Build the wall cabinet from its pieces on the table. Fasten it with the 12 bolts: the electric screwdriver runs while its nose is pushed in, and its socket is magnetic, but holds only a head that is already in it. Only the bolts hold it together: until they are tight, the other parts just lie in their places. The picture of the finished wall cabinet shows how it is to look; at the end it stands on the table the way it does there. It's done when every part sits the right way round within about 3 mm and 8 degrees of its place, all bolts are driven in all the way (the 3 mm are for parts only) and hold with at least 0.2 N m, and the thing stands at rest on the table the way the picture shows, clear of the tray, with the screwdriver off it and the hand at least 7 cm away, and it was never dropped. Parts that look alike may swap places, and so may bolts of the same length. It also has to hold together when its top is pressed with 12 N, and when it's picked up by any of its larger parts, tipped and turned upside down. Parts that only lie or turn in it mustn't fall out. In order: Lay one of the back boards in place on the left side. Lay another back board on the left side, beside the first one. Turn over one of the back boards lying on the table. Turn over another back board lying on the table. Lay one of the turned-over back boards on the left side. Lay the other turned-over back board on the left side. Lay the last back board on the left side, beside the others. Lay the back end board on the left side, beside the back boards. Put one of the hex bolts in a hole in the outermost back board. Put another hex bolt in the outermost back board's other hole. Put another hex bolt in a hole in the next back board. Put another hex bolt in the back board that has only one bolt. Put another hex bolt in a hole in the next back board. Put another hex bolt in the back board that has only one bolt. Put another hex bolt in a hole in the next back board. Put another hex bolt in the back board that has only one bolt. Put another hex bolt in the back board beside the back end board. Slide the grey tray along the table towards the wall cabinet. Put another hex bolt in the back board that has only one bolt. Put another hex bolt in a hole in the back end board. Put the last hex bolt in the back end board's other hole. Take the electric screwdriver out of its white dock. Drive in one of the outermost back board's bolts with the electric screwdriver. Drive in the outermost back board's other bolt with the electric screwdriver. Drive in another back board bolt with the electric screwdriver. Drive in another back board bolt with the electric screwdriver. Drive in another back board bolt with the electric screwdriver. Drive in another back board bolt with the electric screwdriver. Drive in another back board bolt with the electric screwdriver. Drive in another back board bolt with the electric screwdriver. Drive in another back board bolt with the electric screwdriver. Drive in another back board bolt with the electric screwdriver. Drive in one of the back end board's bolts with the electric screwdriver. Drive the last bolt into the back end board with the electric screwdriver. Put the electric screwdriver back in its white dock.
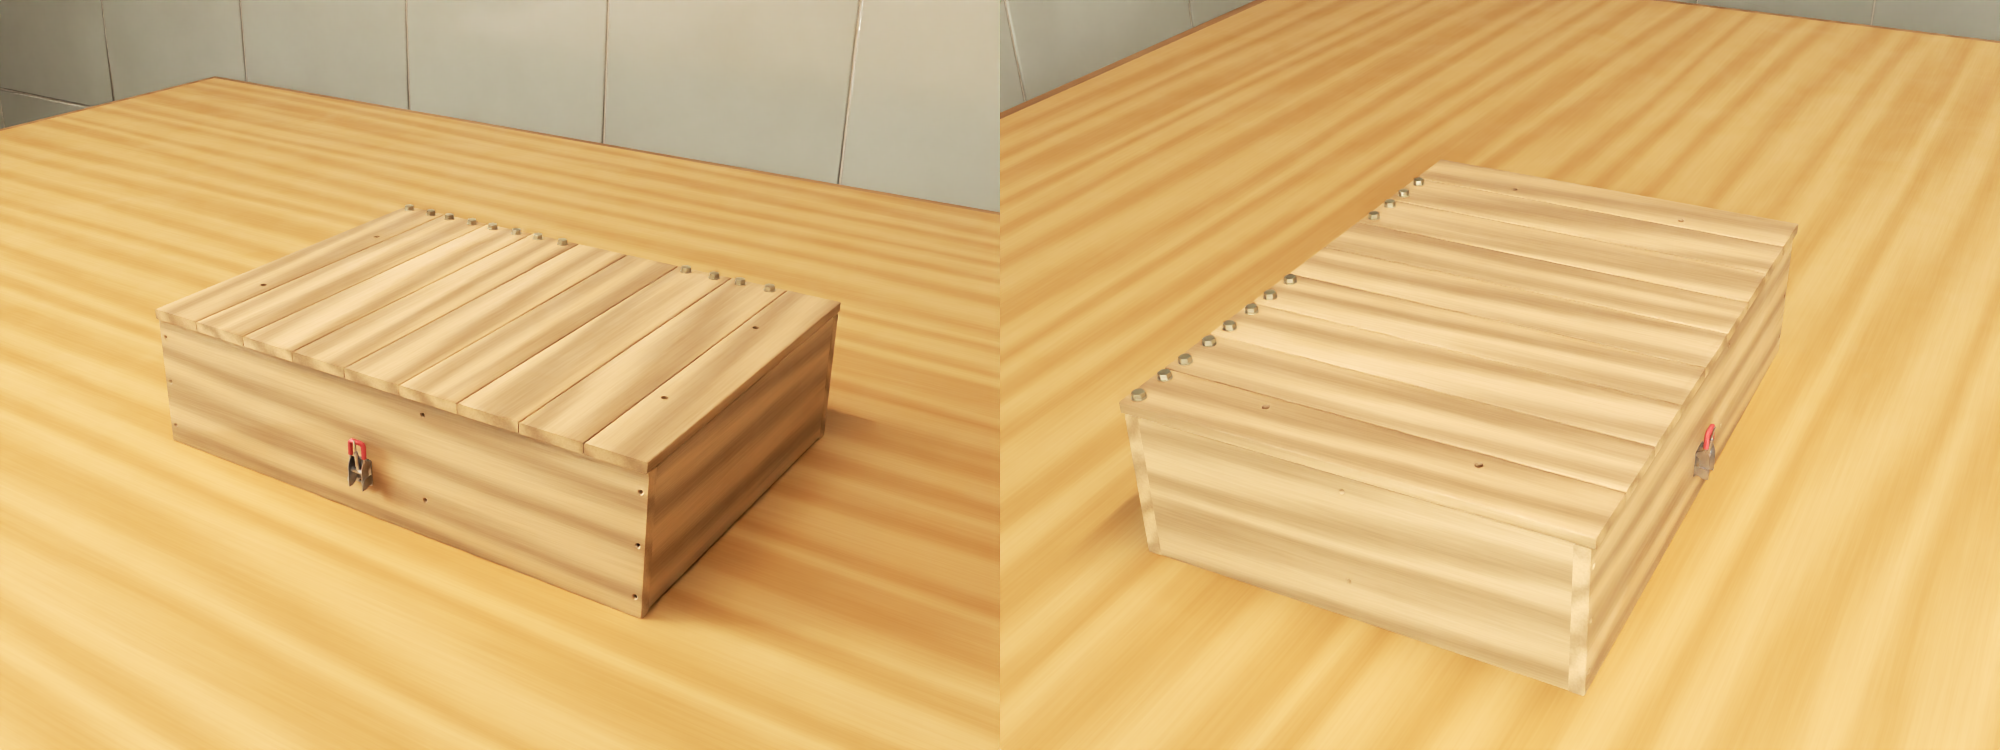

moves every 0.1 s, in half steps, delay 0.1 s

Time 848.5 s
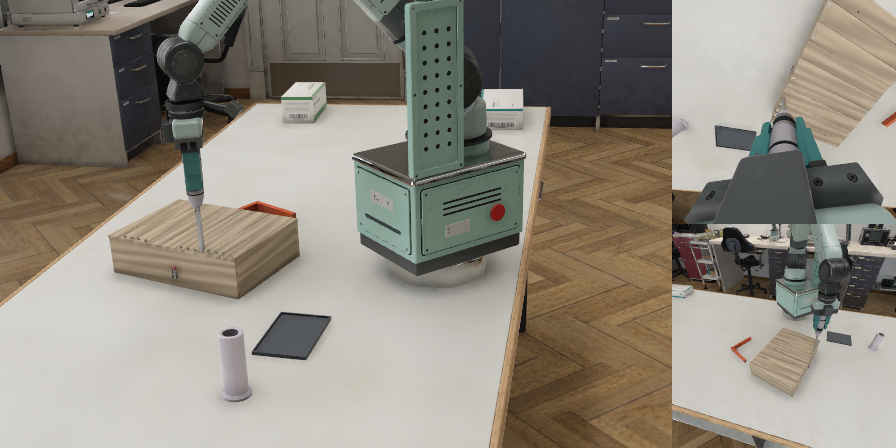C521 R428635661500600500491500600032e488525680

hold
hold
hold
hold
R502510500
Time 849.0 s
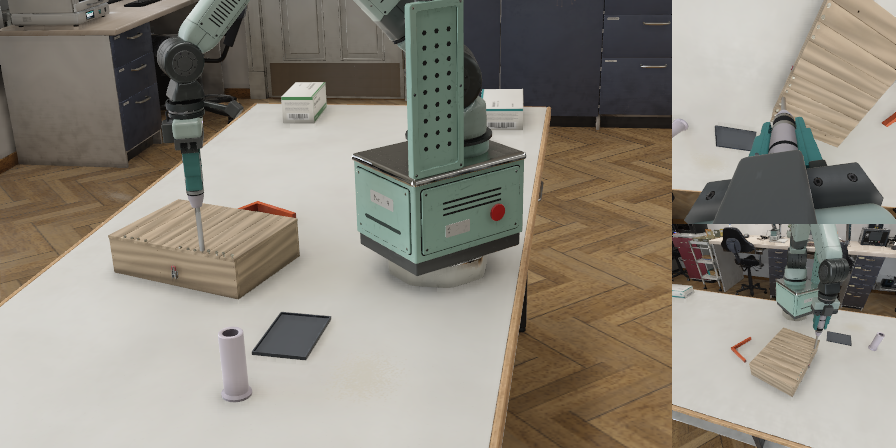C521 R428636661500600501491499600032e488525680

hold
hold
R500508500
hold
hold
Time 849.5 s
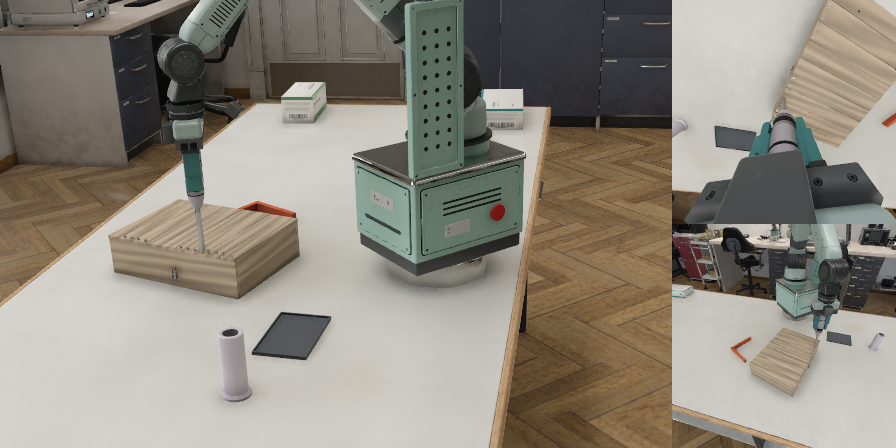C521 R428636661500600501491499600032e487525680

R502510500
hold
hold
hold
R500510500
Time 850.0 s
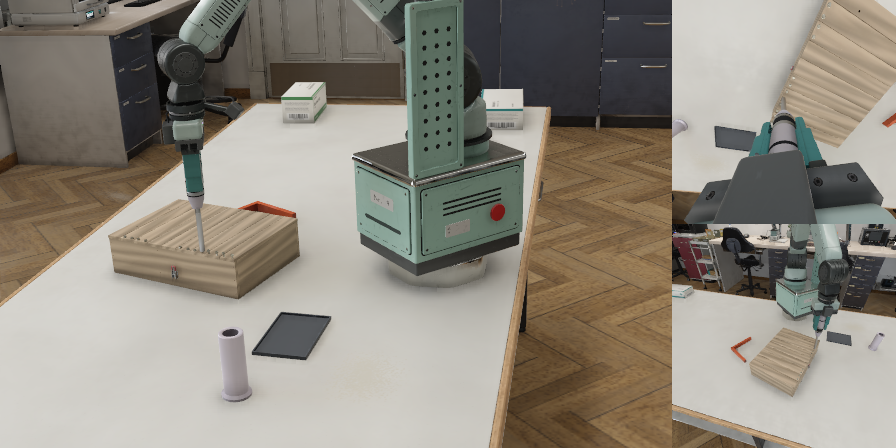C521 R428636661500600501491499600032e487525680

hold
hold
hold
hold
hold
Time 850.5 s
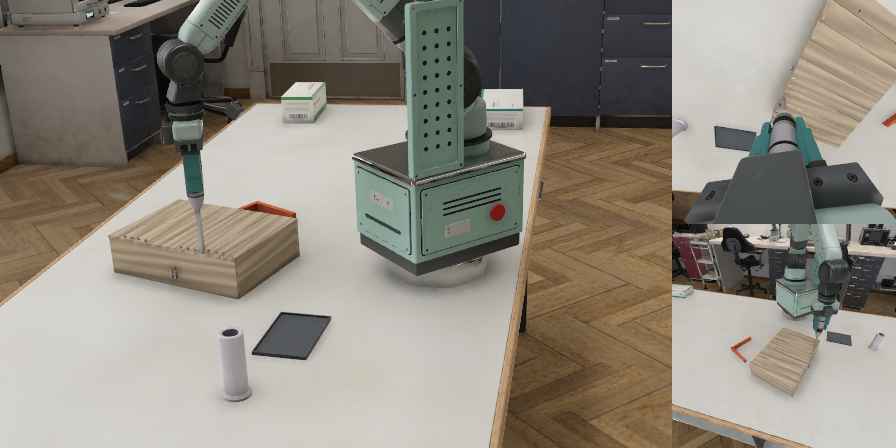C521 R428636661500600501491499600032e487525680

R502510500
hold
hold
R500510500
hold
